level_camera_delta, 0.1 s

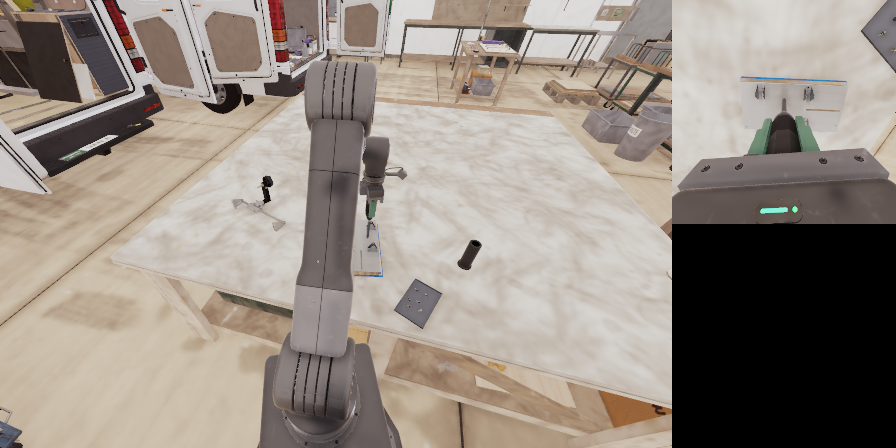R 121 570 682, 1 100 0, 8 0 -100, 32. Base. Camera 736, 0 68 73, 100 0 0

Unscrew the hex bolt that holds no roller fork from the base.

R500499500500555500468 B500500500
